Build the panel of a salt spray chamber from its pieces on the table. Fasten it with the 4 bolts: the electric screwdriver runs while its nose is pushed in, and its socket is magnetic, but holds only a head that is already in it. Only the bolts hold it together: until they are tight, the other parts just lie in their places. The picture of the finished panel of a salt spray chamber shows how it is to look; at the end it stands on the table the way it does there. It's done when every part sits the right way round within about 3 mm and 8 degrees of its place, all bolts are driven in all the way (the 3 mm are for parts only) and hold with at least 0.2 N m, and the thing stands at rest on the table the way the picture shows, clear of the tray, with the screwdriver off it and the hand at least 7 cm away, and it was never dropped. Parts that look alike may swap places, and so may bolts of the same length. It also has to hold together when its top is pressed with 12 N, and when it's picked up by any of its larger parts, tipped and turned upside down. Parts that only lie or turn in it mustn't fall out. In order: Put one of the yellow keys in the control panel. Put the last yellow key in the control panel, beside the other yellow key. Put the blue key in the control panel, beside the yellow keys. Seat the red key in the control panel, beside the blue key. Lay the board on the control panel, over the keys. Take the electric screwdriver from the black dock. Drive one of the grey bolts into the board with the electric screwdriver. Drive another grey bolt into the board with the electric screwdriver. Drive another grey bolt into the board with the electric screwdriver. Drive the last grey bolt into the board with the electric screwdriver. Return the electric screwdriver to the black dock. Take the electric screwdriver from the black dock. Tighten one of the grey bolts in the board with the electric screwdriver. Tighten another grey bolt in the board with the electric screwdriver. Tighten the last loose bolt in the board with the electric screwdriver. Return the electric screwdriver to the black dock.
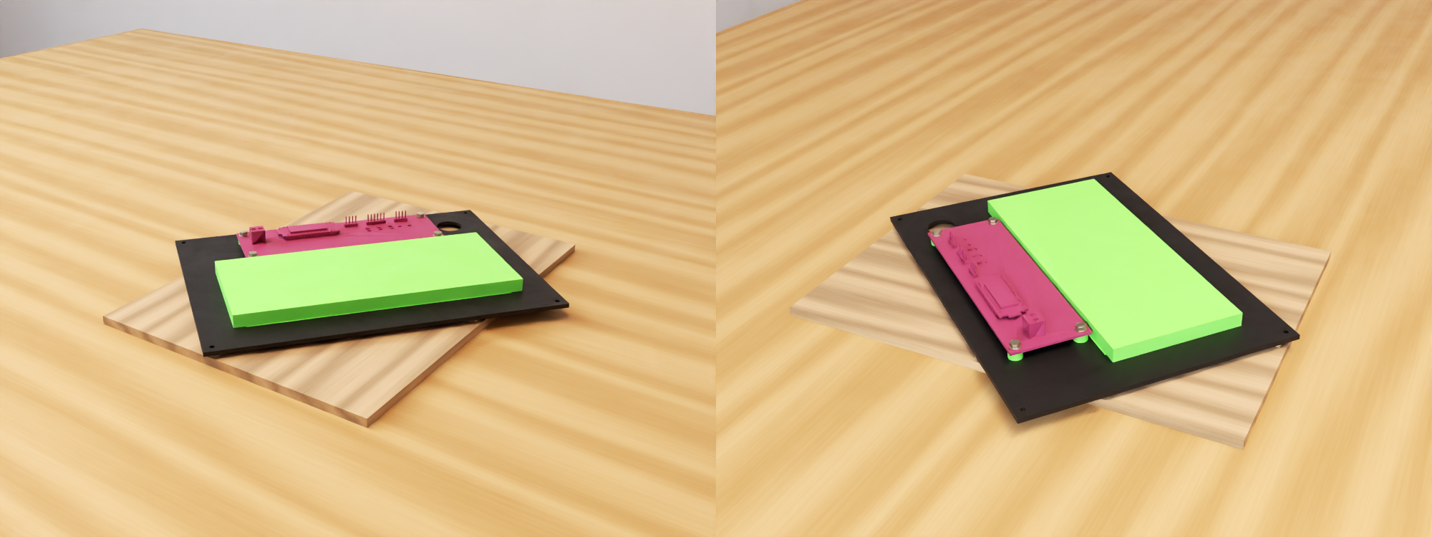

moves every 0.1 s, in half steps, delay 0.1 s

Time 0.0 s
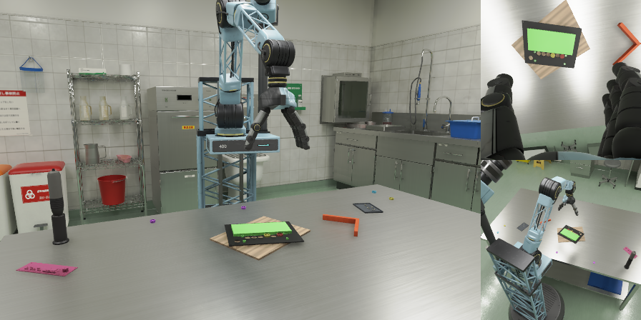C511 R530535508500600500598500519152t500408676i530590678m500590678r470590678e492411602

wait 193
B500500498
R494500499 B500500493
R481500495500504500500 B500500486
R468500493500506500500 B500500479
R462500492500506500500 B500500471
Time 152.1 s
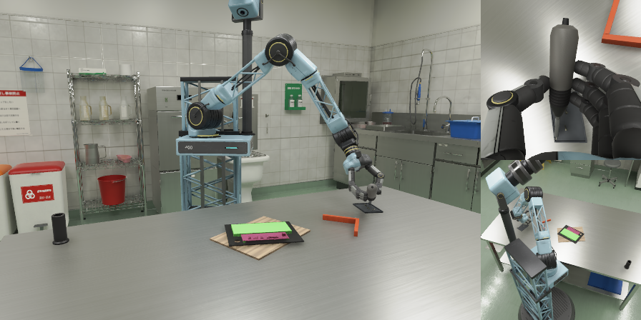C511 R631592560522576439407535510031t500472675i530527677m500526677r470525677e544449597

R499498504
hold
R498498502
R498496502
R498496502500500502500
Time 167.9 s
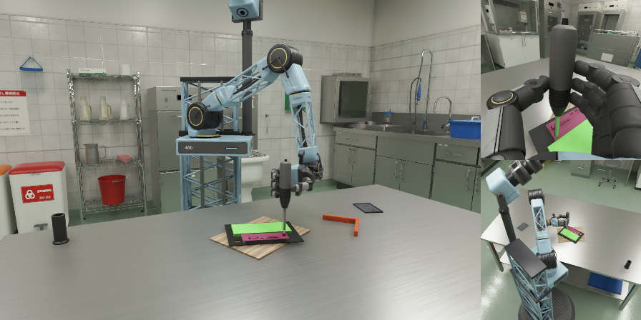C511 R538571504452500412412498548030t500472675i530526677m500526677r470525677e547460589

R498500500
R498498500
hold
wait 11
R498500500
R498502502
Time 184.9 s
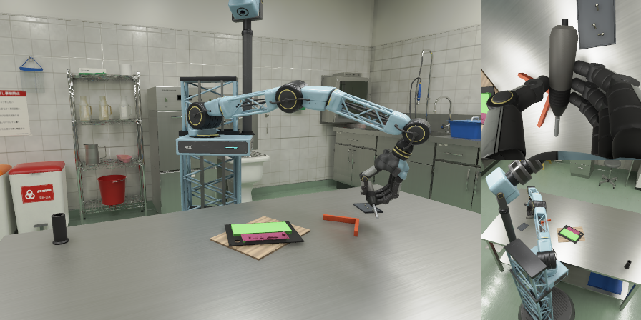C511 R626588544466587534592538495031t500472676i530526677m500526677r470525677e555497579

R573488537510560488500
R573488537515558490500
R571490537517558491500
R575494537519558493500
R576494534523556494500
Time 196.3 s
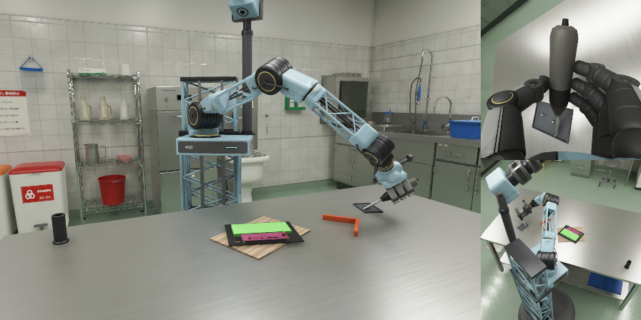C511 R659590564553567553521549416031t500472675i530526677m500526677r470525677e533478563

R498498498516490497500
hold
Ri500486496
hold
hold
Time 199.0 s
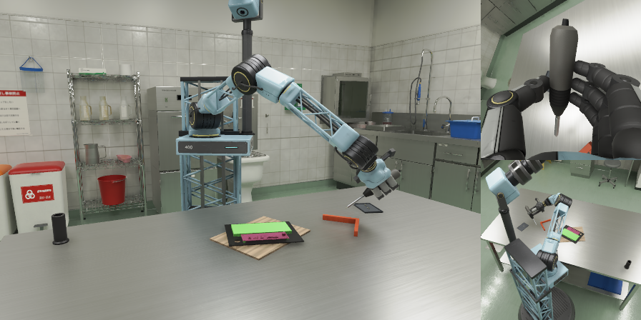C511 R633579546554554564537554424031t500472675i530526677m500526677r470525677e511478549

R409474450502496488500
R409478450502496488500
R409478452502496486500
R407478452502498486500
R406474456501498484500
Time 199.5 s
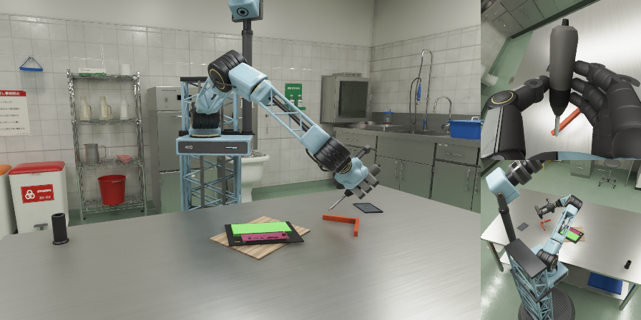C511 R609574532558547567545550426031t500472675i530526677m500526677r470525677e491476541

R406476458501498484500
R406482454501500484500
R406484454501500484500
R404484457501500482500
R404484457501500482500
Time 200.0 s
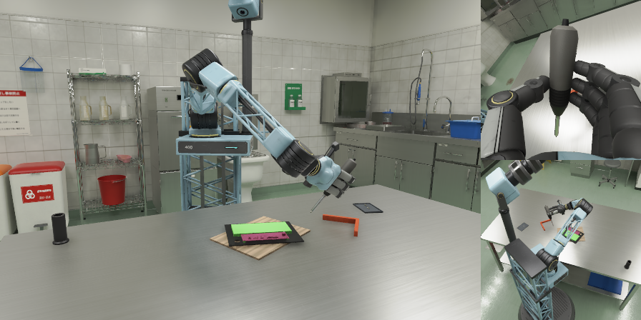C511 R582568519565536567552542426031t500472675i530526677m500526677r470525677e469476537

R406484458499502482500
R408486458499502482500
R407490460499502480500
R405494461499504480500
R403492461497504478500
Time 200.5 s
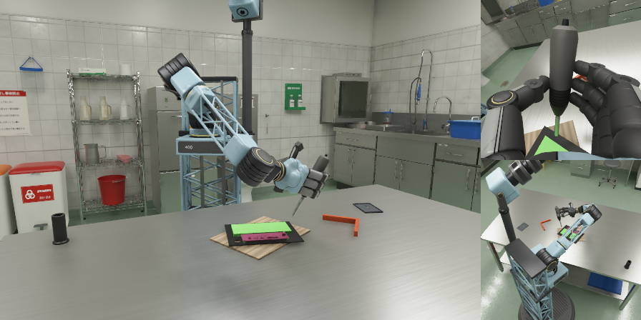C511 R557565508572525565557531424031t500472675i530526677m500526677r470525677e449480535

R401492461495504479500
R401498461495506479500
R401500461497506478500t500528489
R401500463497506478500
R401502463495508479500r500483494
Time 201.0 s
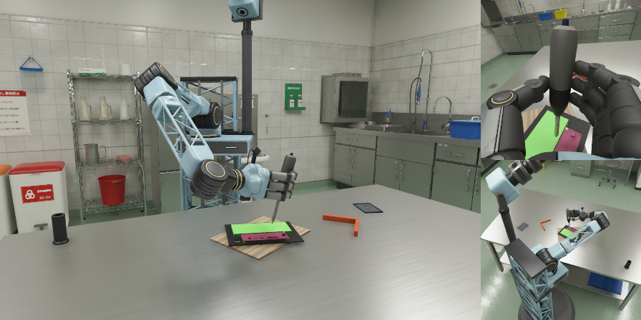C511 R534564498578515560558518420031t500472675i530526677m500526677r470525677e428487536

R399502466493508479500
R398504468493508479500
R404510469493508479500
R421516474493508481500
R453526487
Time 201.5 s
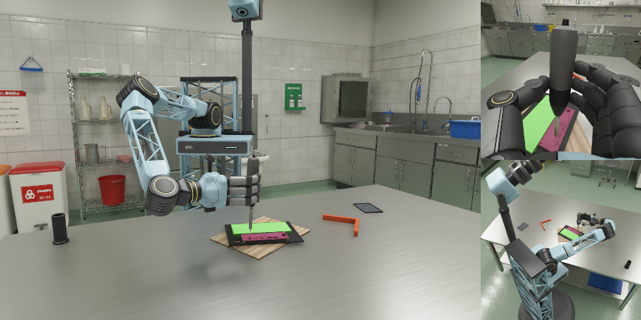C511 R505565488585502553553500415031t500472675i530526677m500526677r470525677e411498539

R483526497499502496500
R500516500
hold
hold
hold
hold
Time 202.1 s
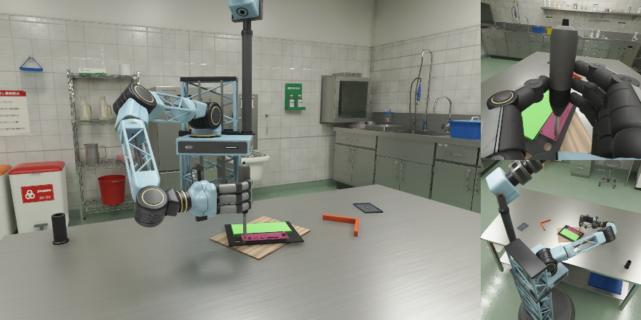C511 R502570486586499551551497414031t500472675i530526677m500526677r470525677e407504540

hold
hold
hold
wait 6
R498500500
R496502503
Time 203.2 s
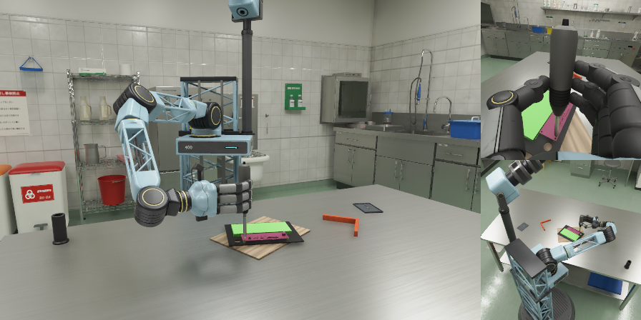C511 R502570486586500551551498414031t500472675i530526677m500526677r470525677e407504540

R496504503
hold
R498498500
hold
hold
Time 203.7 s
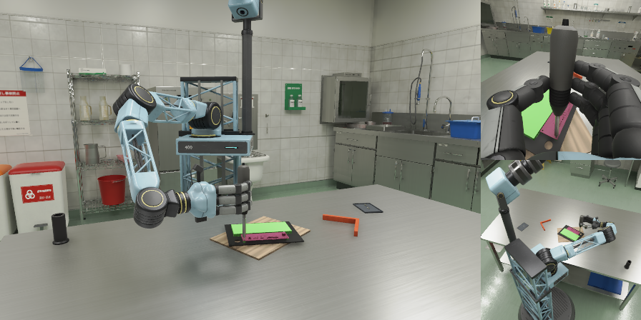C511 R501571487586500551551498414031t500472675i530526677m500526677r470525677e407505540

hold
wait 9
R500500500
R502502500
hold
R500500502
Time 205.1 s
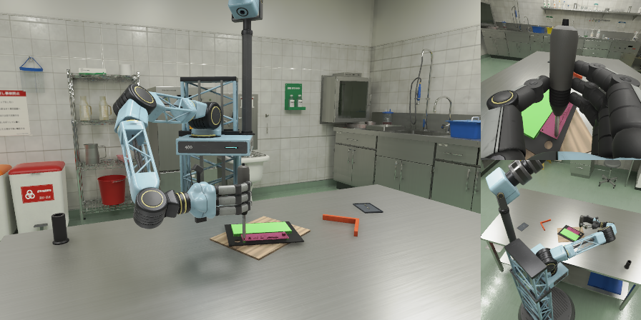C511 R501571487586500551551498414031t500472675i530526677m500526677r470525677e407505540

R500500502
hold
hold
hold
hold
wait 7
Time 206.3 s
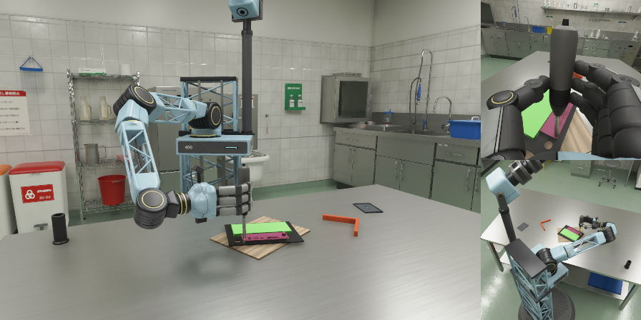C511 R501571487586500551551498414031t500472675i530526677m500526677r470525677e407505540

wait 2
R500500500
R498502500
R498504498
hold
R500500500
hold
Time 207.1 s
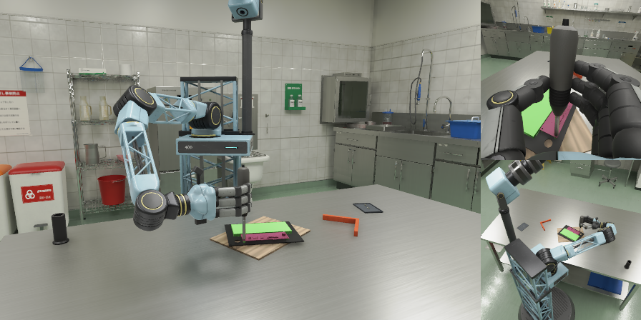C511 R501572486586500551551498414031t500472675i530526677m500526677r470525677e407506539

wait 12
R500502500
R500504500m500484494
R500508500
R500510500
hold
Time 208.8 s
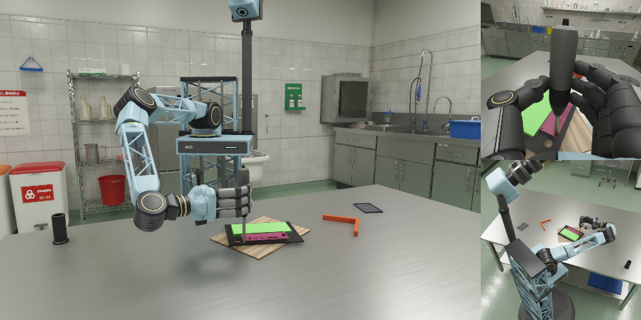C511 R501573486586499551551498414031t500472675i530526677m500526677r470525677e408507539

R500506500
hold
hold
hold
hold
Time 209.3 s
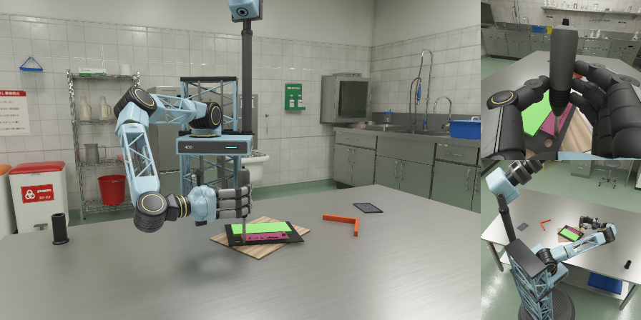C511 R501573486586499551551498414031t500472675i530526677m500526677r470525677e408507539

hold
hold
R498504500
hold
R500506500
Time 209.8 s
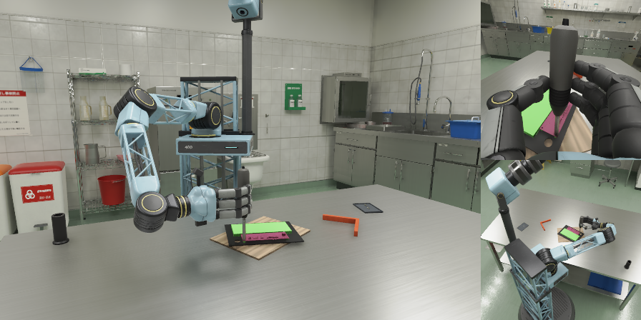C511 R501573486586499551551498414031t500472675i530526677m500526677r470525677e408507539

hold
hold
hold
hold
hold
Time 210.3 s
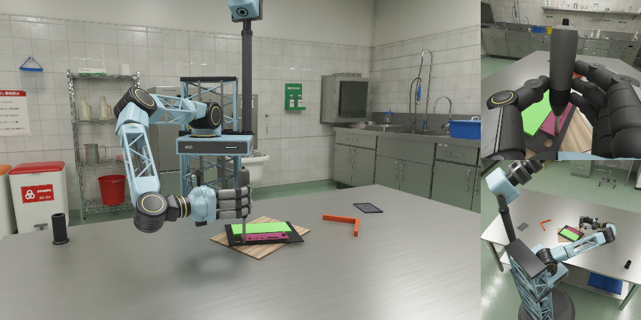C511 R501574486586499551551498414031t500472675i530526677m500526677r470525677e408508539

R498500500
R498494498
hold
R500498500
hold
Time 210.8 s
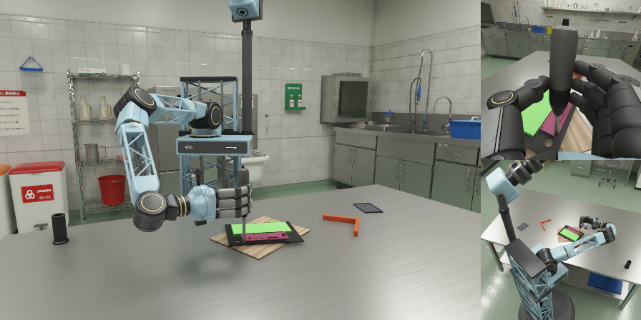C511 R501573486586499551551498414031t500472675i530526677m500526677r470525677e408507539

hold
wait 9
R502498500498500500500
R511496504495500507500m500484495
R520496511490500516500
R529494518486500525500e519420505
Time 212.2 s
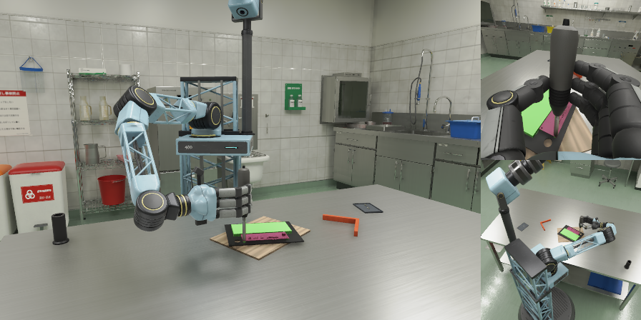C511 R502573487586501551551498414031t500472675i530526677m500526677r470525677e408505539

R534494521482500529500
R538498522480500529500
R536500523480500529500
R532504521484500527500
R527502518485500523500
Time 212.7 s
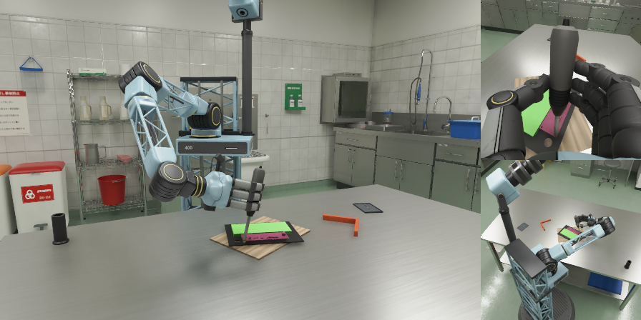C511 R510573491583526549552497414031t500472675i530526677m500526677r470525677e414484542

R518492511490500514500
R509480507
R507474505
R507474503
R505482503
